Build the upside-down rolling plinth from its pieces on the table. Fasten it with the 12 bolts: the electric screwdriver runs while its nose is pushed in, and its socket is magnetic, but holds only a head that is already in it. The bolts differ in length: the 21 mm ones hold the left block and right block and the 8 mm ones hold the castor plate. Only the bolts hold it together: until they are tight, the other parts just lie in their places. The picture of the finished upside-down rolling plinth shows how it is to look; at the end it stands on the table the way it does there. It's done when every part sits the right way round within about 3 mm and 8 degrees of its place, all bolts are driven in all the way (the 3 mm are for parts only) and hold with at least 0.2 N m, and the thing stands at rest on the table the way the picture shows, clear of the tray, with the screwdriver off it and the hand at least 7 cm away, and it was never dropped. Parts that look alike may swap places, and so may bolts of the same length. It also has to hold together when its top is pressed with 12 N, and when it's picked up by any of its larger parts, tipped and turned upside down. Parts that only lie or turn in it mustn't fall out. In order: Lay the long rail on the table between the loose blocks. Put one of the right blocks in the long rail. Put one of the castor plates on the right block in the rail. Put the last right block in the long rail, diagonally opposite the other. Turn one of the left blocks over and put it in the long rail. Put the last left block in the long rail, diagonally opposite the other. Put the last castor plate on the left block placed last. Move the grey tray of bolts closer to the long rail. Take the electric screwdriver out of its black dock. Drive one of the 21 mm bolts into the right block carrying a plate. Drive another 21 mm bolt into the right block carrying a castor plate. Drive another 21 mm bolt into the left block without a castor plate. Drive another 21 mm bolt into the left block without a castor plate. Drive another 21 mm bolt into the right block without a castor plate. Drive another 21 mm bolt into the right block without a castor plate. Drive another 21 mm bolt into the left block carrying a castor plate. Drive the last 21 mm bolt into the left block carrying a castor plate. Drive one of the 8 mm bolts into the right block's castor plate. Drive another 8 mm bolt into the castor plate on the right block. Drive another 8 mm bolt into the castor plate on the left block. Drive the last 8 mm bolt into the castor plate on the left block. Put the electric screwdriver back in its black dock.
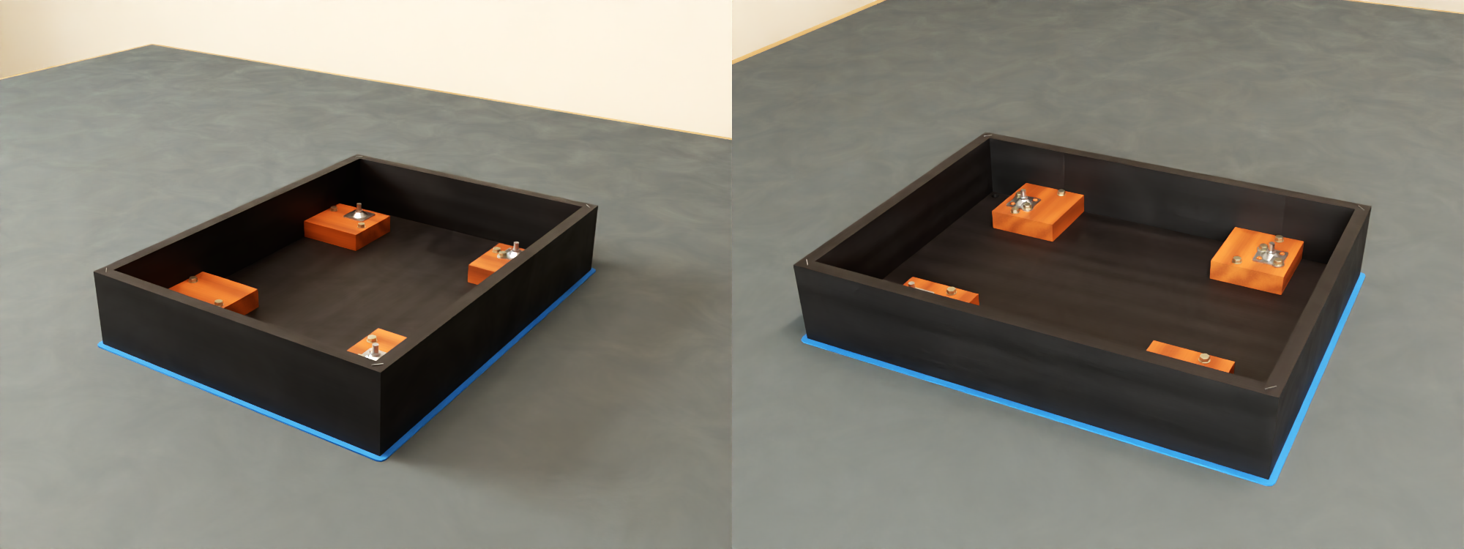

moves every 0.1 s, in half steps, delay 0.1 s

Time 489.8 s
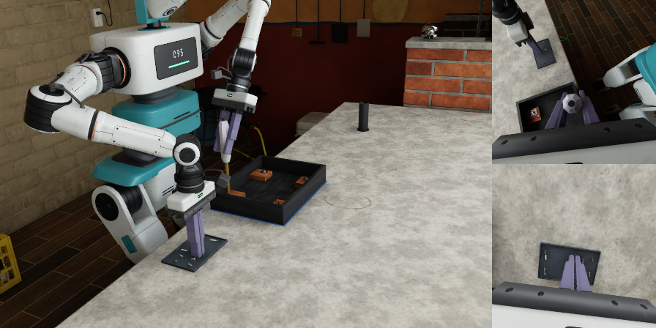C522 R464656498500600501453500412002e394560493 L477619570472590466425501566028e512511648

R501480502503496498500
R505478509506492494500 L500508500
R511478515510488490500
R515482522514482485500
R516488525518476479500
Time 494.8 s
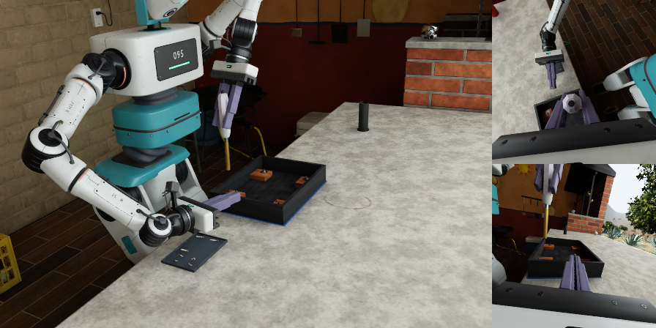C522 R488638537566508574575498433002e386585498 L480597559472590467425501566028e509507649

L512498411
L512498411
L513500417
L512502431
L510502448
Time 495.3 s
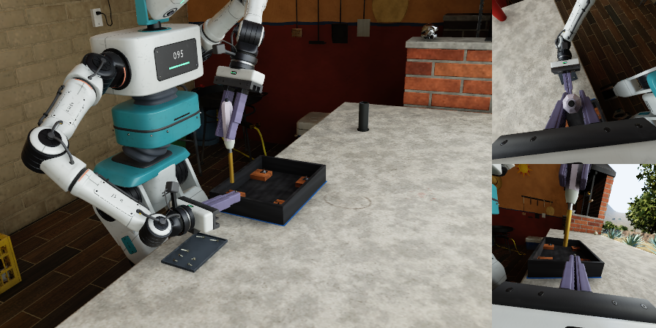C522 R488638537566509574575498433002e386585498 L483597536471590467425500566028e505517631

R500500500 L506502467499500498500
L504502486
L503502496
hold
hold
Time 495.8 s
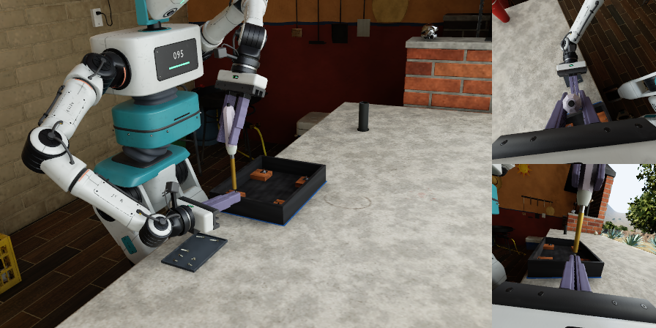C522 R488638537566508574575498433002e386585498 L484598532472590467425501566028e504520627

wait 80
L501498502
L502500503
L503500505
L503502505
L503504505
L504504503
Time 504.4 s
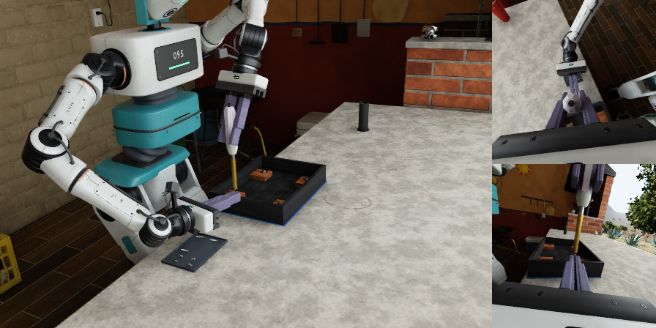C522 R488638537566508574575498433002e386585498 L484599533472590467425501566028e504520628

hold
hold
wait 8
L500500500
hold
L500500500
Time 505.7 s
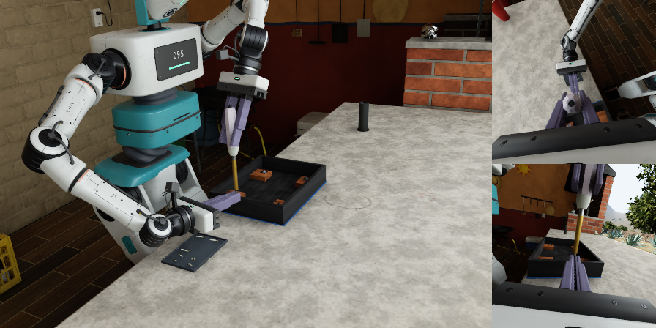C522 R488638537566508574575498433002e386585498 L485599533472590467425501566028e505520628

L502502499
L502504499
L500504500
R500498500 L500506500
L498508501
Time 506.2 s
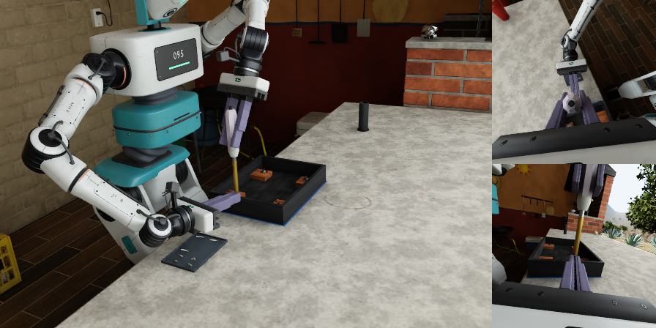C522 R488638537566509574575498433002e386585498 L485600533472590467425501566028e505521627

hold
L499508503
L501510502
L500512500
L498512501
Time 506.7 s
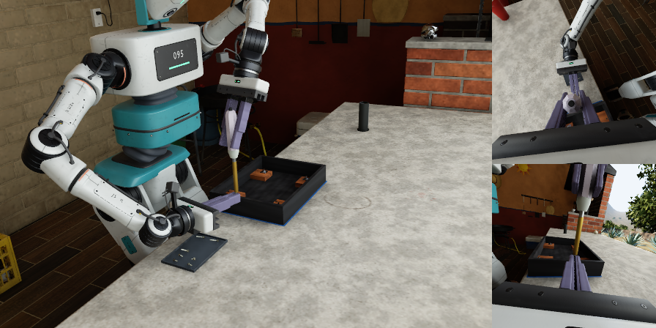C522 R488639537566509574575498433001e386584498 L485601533472590466425501566028e505521627

L498512501
L498510501
L499506503
L499502503
L499500503
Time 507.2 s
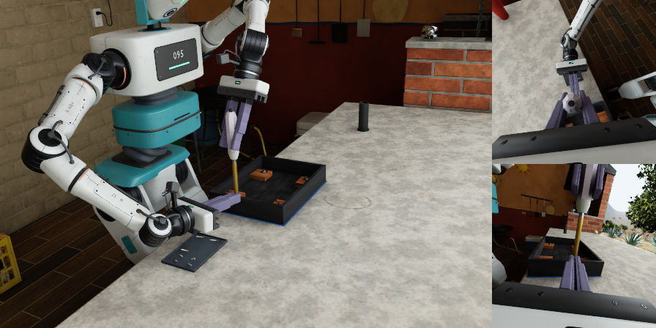C522 R488638537567509574575498433002e386584498 L485602533472590466425501566028e505521627

L498498501
L500498500
hold
hold
L498502501
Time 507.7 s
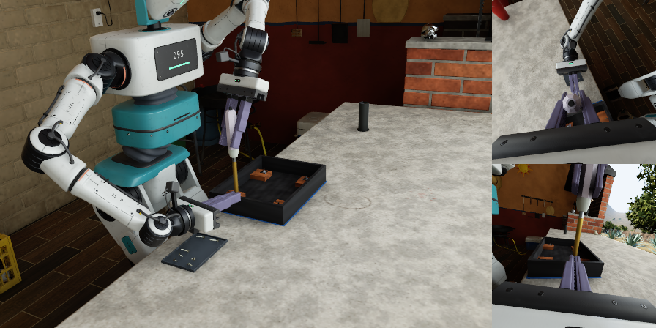C522 R488638537566509574575498433002e386584498 L485601532472590466425501566028e505521627

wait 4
R500500500500500500514
R500500500500500500508
hold
hold
hold
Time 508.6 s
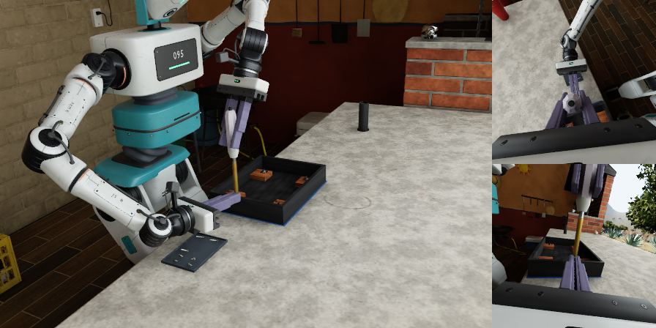C522 R488638537566509574575498433009e386585498 L485601533472590467425501566028e505521627

hold
hold
R496498497 L504498503
R493500495501500502500 L506498506
R489502488499500507500 L514498520
R485506481498502517500 L517496534
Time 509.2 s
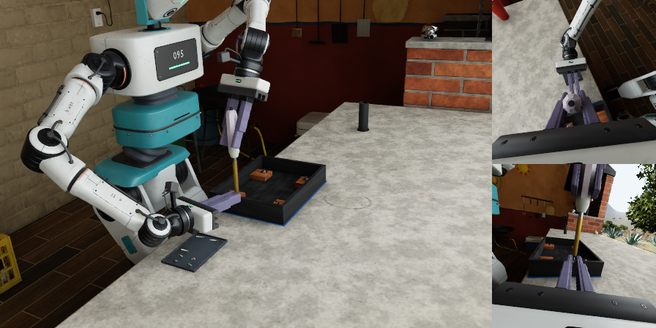C522 R487638536566510574575500433009e385583498 L486601535472590467425501566028e506520629

R478506478497504527500 L522494554
R473506476497506536500 L526496575
R470510476497508548500 L528498585
R470512476495512553500 L524500592
R470514476493516557500 L526502595
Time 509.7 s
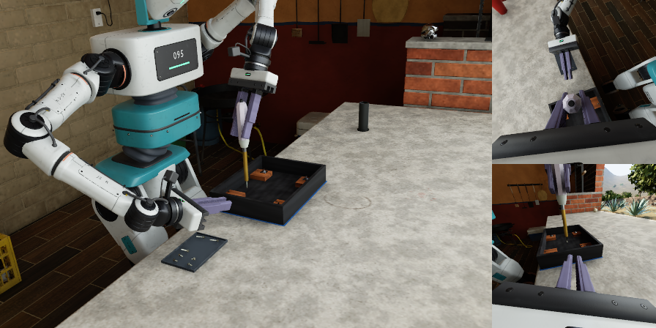C522 R480641529562537569565525428009e377572497 L493601555472590466425502566028e514514648

R469514474493520557500 L529502596
R468512472493522557500 L528502594
R467512470492524555500 L526502591
R470510467489528554500 L527504593
R470510467488532553500 L529504592
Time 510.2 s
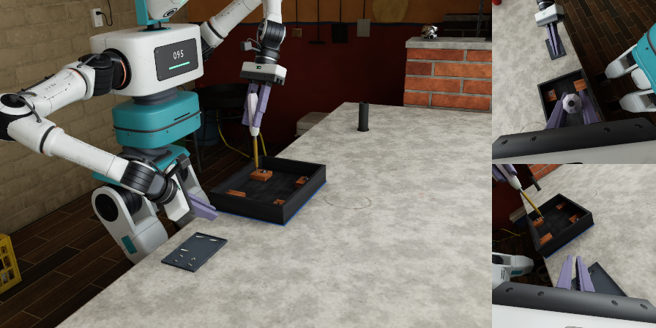C522 R471644521546572552528544415009e372564497 L500602581472590466425502566028e518511673

R468512468485534550500 L527508581e516524585
R466512469483536547500 L525514569e522542575
R467508466482538545500 L519522547e521544553
R464508465481540543500 L511528528e517540530
R464508465479540540500 L505530513e513530511
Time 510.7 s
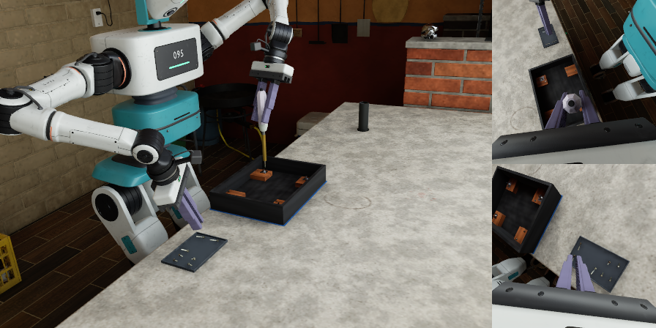C522 R461646512523594526479531407009e373562497 L506607597472590466425501566028e523521690

R465506467477540536500 L502526503
R470506471476536530500e532492491 L500516500e508512498
R476508477480530525500 L500508500
R484510484487522517500 L498502501
R488512491490514510500
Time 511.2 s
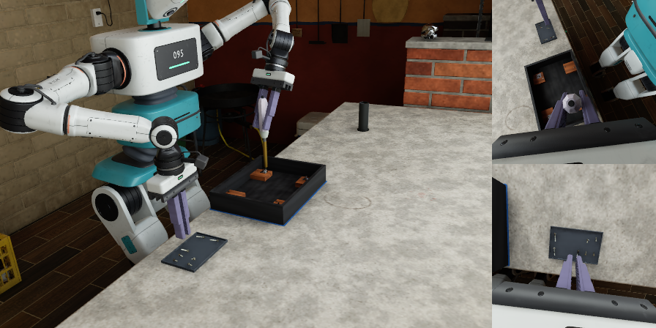C522 R454648505502600503446504416009e380561495 L506611598472590467425501566028e525524690

R493510495494506506500
R497506499
R500504500
hold
hold
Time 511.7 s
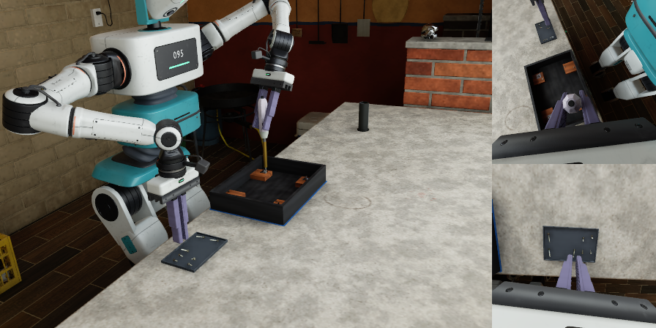C522 R453650504500600501444500417009e382561494 L506611598472590467425501566028e525524690

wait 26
L499502503
L499504503
L499504503
L497502502
L498500501
